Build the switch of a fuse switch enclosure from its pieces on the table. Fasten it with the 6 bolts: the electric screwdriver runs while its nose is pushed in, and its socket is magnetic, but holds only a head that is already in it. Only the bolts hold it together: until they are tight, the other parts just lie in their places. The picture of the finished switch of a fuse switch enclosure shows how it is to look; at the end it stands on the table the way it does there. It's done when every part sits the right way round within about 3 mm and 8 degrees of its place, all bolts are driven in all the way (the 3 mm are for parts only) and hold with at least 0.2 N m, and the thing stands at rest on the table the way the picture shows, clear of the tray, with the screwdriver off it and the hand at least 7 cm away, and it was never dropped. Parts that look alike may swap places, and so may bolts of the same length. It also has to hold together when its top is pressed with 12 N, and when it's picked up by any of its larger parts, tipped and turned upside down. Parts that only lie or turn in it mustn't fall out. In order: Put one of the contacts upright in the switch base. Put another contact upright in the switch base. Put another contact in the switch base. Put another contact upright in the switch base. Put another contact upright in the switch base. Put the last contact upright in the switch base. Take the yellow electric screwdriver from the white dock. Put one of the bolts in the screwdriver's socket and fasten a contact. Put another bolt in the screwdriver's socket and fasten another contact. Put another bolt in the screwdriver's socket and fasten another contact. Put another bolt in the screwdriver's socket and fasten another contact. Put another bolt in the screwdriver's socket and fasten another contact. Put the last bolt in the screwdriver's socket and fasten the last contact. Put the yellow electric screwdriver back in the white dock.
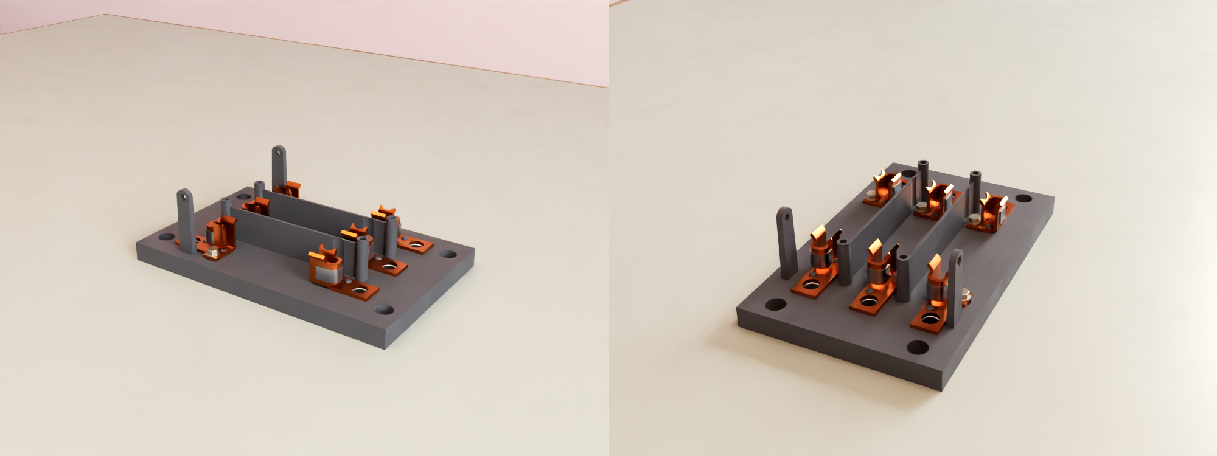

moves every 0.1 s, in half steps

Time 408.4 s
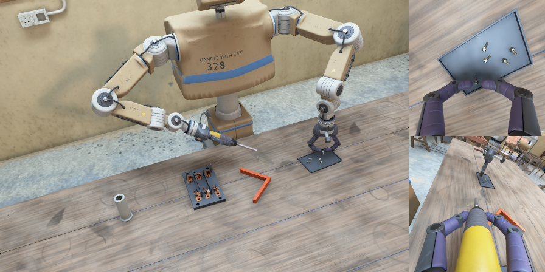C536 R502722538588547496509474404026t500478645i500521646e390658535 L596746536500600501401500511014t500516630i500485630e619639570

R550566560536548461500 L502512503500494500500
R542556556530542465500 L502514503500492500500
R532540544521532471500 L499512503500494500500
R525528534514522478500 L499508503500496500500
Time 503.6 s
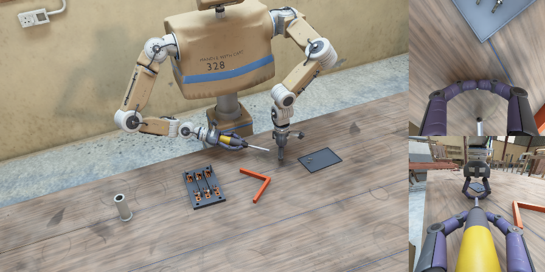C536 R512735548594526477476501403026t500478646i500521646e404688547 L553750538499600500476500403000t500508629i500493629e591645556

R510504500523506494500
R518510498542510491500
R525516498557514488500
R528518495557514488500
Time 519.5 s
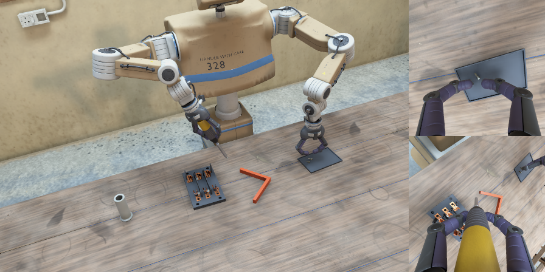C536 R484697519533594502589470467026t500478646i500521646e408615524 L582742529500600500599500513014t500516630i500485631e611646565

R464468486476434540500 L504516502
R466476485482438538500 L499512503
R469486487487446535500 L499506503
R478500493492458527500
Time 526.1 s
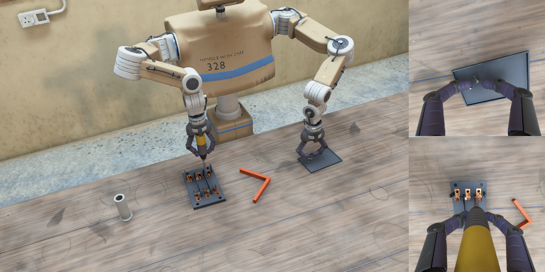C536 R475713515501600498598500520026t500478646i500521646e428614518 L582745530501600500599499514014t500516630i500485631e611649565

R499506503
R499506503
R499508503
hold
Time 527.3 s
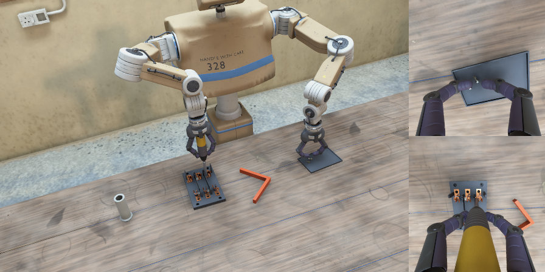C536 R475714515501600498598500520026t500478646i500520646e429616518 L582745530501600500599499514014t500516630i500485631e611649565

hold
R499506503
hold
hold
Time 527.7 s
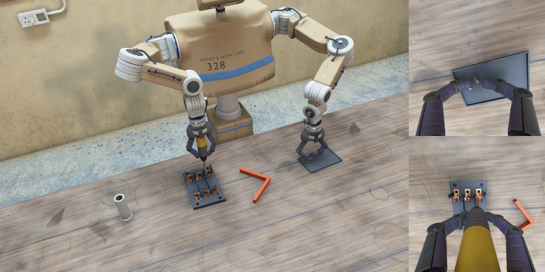C536 R475715515501600498598500520026t500478646i500520646e429616517 L582745530501600500599499514014t500516630i500485631e611649565

hold
hold
R499506503
hold
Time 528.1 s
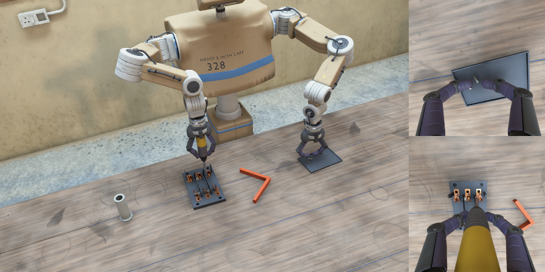C536 R475715515501600498598500520026t500478646i500520646e429616517 L582745530501600500599499514014t500516630i500485631e611649565

R498506504
hold
hold
hold
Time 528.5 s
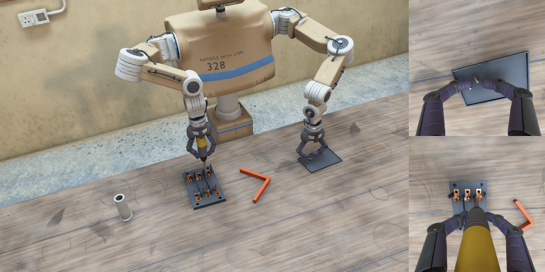C536 R475715515501600498598500520026t500478646i500520646e429616517 L582745530501600500599499514014t500516630i500485631e611649565

hold
R498506504
hold
R499506503
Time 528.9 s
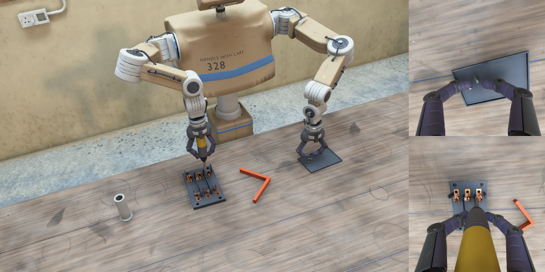C536 R475715515501600498598500520026t500478646i500520646e429616517 L582745530501600500599499514014t500516630i500485631e611649565

Re506502498
hold
R498506504
R498508504
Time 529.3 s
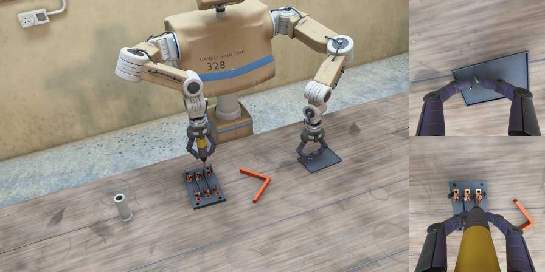C536 R475716515501600498598500520026t500478646i500520646e429616517 L582745530501600500599499514014t500516630i500485631e611649565

hold
R499510503
R499512503
R498514504t500523490i500469486
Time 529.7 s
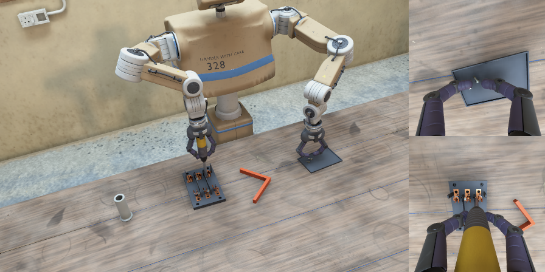C536 R475716515501600498598500520026t500478646i500520645e429616517 L582745530501600500599499514014t500516630i500485631e611649565

R498516504
R498518504
R498520504
hold
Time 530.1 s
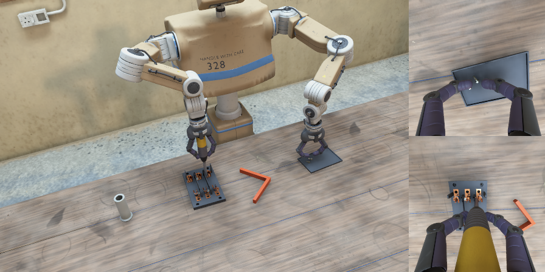C536 R475716515501600498598500520026t500478645i500520645e429616517 L582745530501600500599499514014t500516630i500485631e611649565

hold
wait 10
R498512504502498499500
R499424503502480499500
R499316503502458499500e468382556
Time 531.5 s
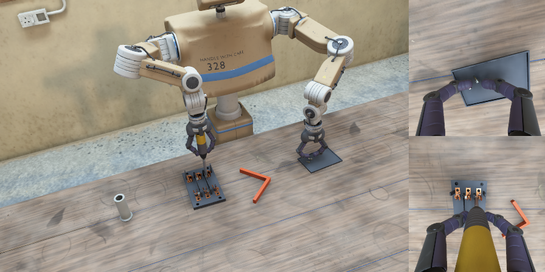C536 R475711514501600499597500524026t500478646i500521646e428613518 L582745529501600500599499514014t500516630i500485631e611649565

R499316506499460498500i500468485
R499410513
hold
hold
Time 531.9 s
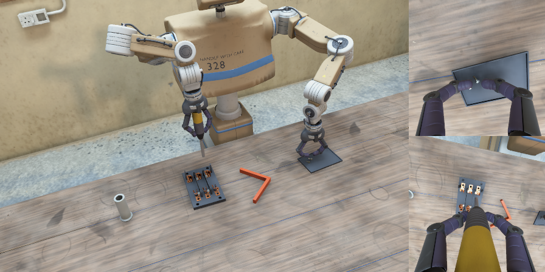C536 R475688515502600498591499541026t500478646i500521646e424599526 L582745530501600500599499514014t500516630i500485631e611649565

hold
hold
hold
hold
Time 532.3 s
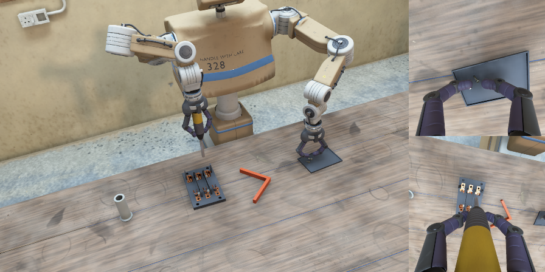C536 R475688515502600499591499541026t500478646i500521646e424599526 L582745530501600500599499514014t500516630i500485631e611649565

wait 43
Rt500522491
hold
hold
hold
hold
hold
hold
hold
hold
hold
hold
hold
hold
hold
hold
hold
hold
hold
hold
Ri500468484
hold
hold
hold
hold
R502498503501504497500
R505502504502512492500
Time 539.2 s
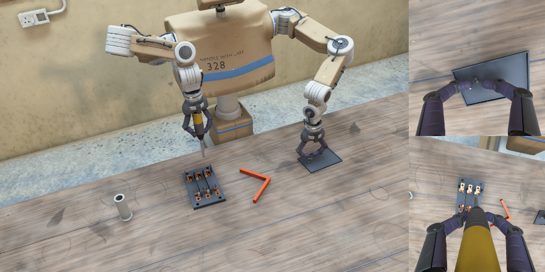C536 R475689515503600499592498539026t500478646i500521646e423599526 L582745530501600500599499514014t500516630i500485631e611649565

R510506508503522483500
R515510514505534475500
R521516517509544467500
R524522518515554461500
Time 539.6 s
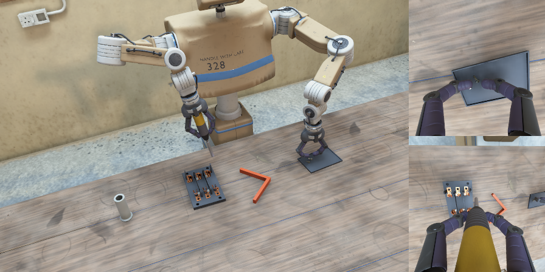C536 R479692518522598501597478513026t500478646i500521646e415605525 L582745530501600500599499514014t500516630i500485631e611649565

R528530517523560458500e431566501
R531534518528560459500
R532538519535560459500
R532544519541560460500
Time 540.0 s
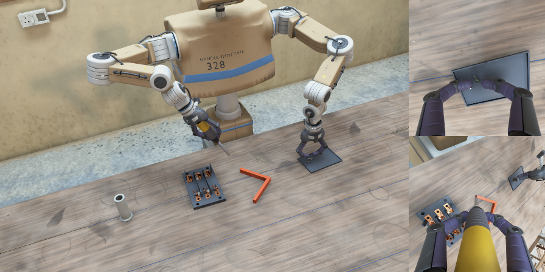C536 R486701521550587506582455466026t500478646i500521646e401620526 L582745530501600500599499514014t500516630i500485631e611648565

R532546522542556462500
R534546525541552465500
R533548531541552465500
R533554538546554464500
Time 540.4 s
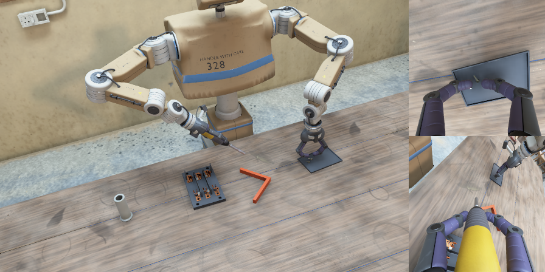C536 R493710526569572507554454430026t500478646i500521646e394637529 L582745529501600500599499514014t500516630i500485631e611648565

R539558546545552463500e489592519 L499500503
R546562554544552461500 L499502503
R549564561541552458500 L501506502
R546564568539552457500 L502510503498500501500
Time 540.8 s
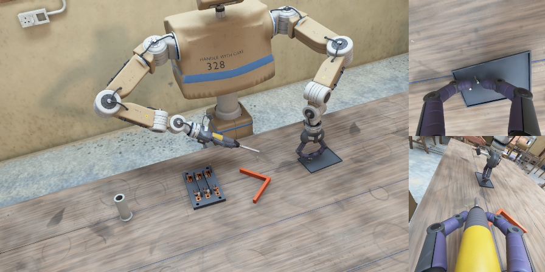C536 R504724537588546495507476403026t500478646i500521646e393659533 L582746529501600500599499514014t500516630i500485631e611649565

R542562566535548462500 L501514504498502501500
R539552558530540465500e547622555 L501514504
R530536545520528472500 L501512502
R522524536515520480500 L501508502
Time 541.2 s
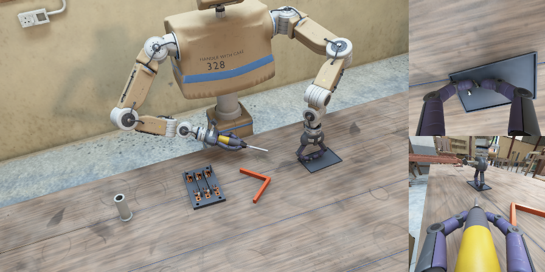C536 R511734547594529479480496402026t500478646i500521646e401683544 L582749530500600500599500513014t500516630i500485631e610651566

R512512521508512490500 L499502503
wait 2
R501496502500500500500
Li500499500
L499500503
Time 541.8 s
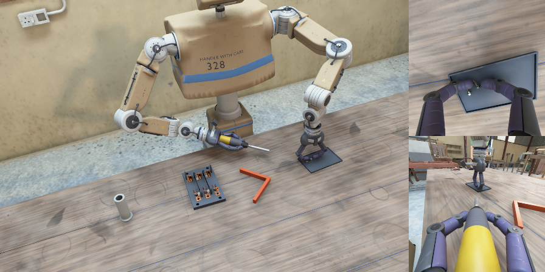C536 R512735548594526477476500403026t500478646i500521646e403688548 L582749530500600499599500513014t500515630i500485630e610651566

hold
Li500499501
hold
Lt500498501i500502501
Lt500499499i500502499
Lt500497498i500505497
Lt500497499i500505498
hold
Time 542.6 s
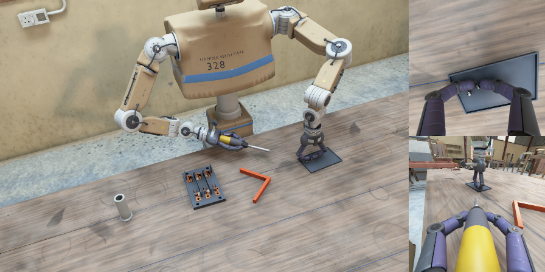C536 R512735548594526477476500403026t500478646i500521646e403688548 L582750530500600500599500513007t500512628i500489628e610652566

hold
Lt500498500i500502500
Li500502500
Lt500498500i500502500
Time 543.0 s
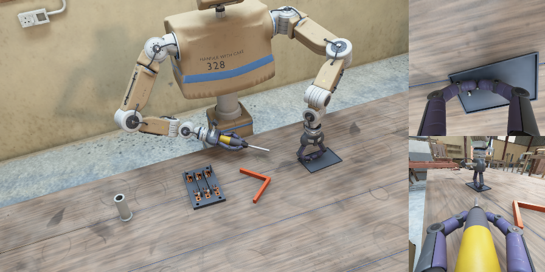C536 R512735548594526477476500403026t500478646i500521646e403688548 L582749530500600500599500513002t500510628i500492628e610652566

Lt500498500i500502500
Lt500498500i500502500
hold
Li500503500
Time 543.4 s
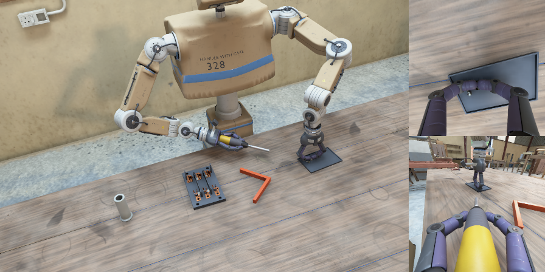C536 R512735548594526477476500403026t500478646i500521646e403688548 L582749530500600500599500513000t500509629i500493629e610651566

L501494502t500498500i500503499
L499488503500502500500
L495480503500512500500t500497499i500504498
L486478505500526500500
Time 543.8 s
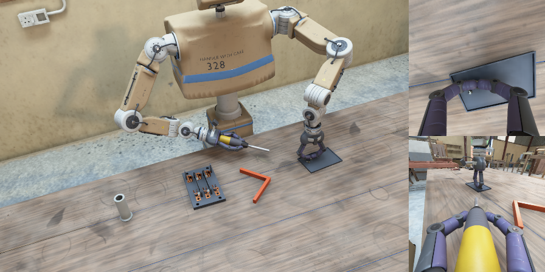C536 R512735548594526477476500403026t500478646i500521646e403688548 L582748530500600500599500510000t500508629i500493629e611650566

L472482509500552500500
L458490514500578500500
L452494518500596500500e472480480
L447494519500604500500
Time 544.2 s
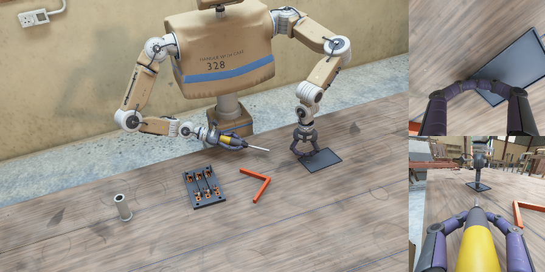C536 R512735548594526477476500403026t500478646i500521646e403688548 L574745532500600499592500461000t500508629i500493629e607647563

L446496520500610500500
R499496503 L443496519500614500500
L443498519500614500500
L446498520500606500500e454482482
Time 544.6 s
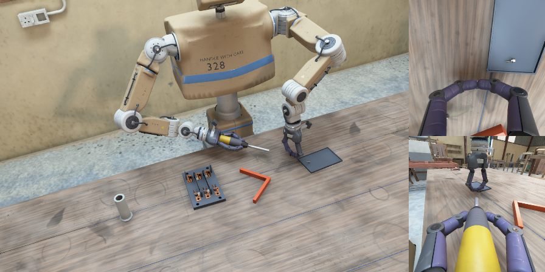C536 R512735549594526477476500403026t500478646i500521646e403688548 L562745535500600500536500407000t500508629i500493629e599644559

L452502518501594502500
L461506514499580503500
L476514511498552501500
L490518507498526501500
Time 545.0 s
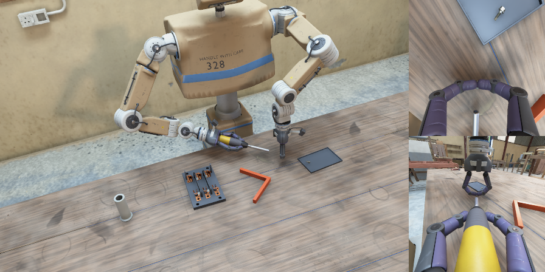C536 R512735549594526477476500403026t500478646i500521646e403688548 L554747538499600500480500402000t500508629i500493629e592642556

L498518504500510500500
L501512502
L501506502
hold
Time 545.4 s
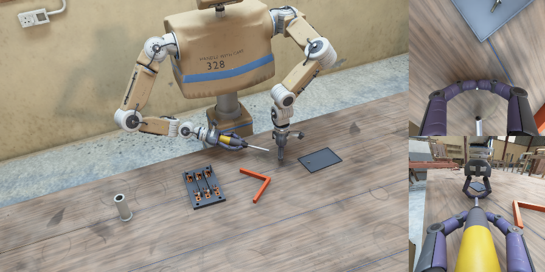C536 R512735549594526477476500403026t500478646i500521646e403688548 L553750538499600500475500403000t500508629i500493629e590644556

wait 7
Li500505498
hold
hold
hold
hold
R506500501489498502500
R512506499477494506500
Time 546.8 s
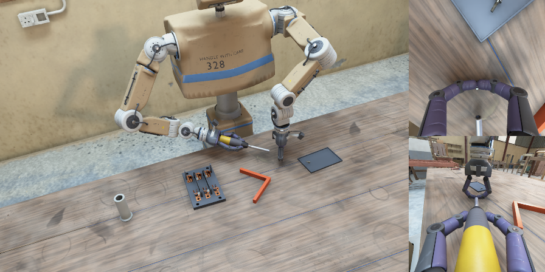C536 R512735548594526476476497403026t500478646i500521646e404688548 L553750538499600500475500403000t500508629i500493629e590644556

R518512498456488510500
R524516496442486515500
R530516494442486515500e537516487
R530514494453490512500
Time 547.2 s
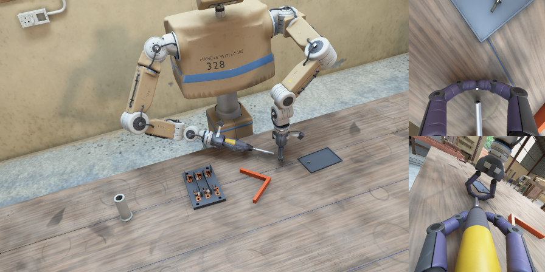C536 R518739547594525476488458410026t500478646i500521646e409691547 L553750538499600500475500403000t500508629i500493629e591644556

R524510496471494507500
R514504500488498503500
R507500500 L501498504
Li500505497
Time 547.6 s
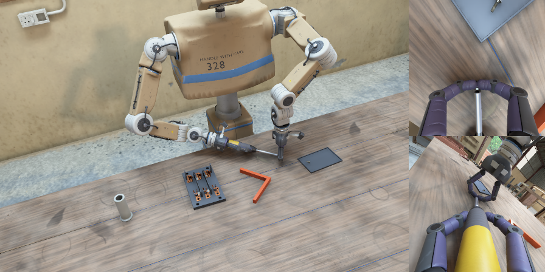C536 R520741546594525475490450414026t500478646i500521646e413693546 L553750538499600500475500403000t500508629i500493630e591644556

R501496502501500502500
hold
R499496503
Li500505497
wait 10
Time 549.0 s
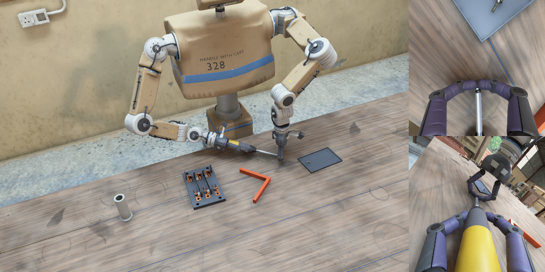C536 R520741546593525475491450414026t500478646i500521646e413693546 L553750538499600500476500403000t500508629i500493629e591644556

R506498501
R508498502
R508498502
R506500501
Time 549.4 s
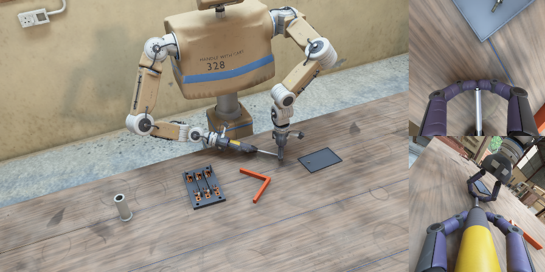C536 R522741546593525475491450414026t500478646i500521646e414693546 L553750538499600500476500403000t500508629i500493629e591644556

R506500501
R506498501512504497500
R506496501538510491500
R504496502539510490500
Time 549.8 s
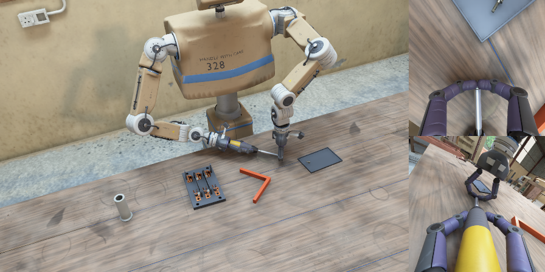C536 R522741546593525475485465408026t500478646i500521646e414693547 L553750538499600500476500403000t500508629i500493629e591644556

R504498502515504497500 L501502502
R501498502511502498500
R500496500533508492500e501498497
R502496499538510491500 Lt500498500
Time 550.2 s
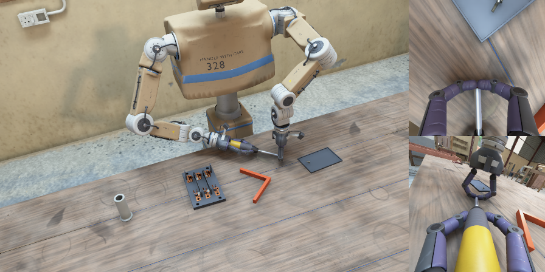C536 R522741546594526476481478404026t500478646i500521646e414694548 L553750538499600500476500403000t500508629i500493629e591644556

R502496499515504497500 L502498503
R501498502509502499500
R502498503530508492500
R502498506537510490500 L499500503
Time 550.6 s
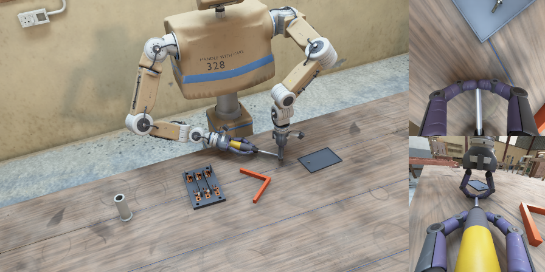C536 R523741546594525476475499403026t500478646i500521646e413694548 L553750538499600500476500403000t500509630i500493629e591644556

R503498505515504497500 L499502503
R502498503511502498500 Lt500497499
R500496500532508493500
R500496500536510493500
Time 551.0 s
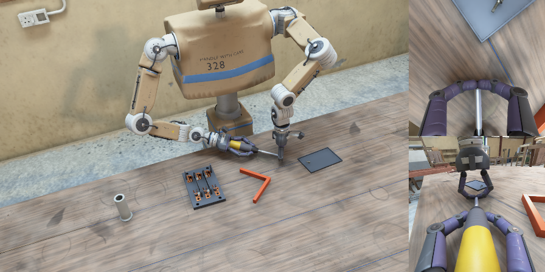C536 R522741546594525476472513405026t500478646i500521646e412694549 L553750538499600500476500403000t500508629i500493629e591644556

R501496502513504498500
R501496502511502498500e504498492
R501496502532508493500
R501498502536508493500
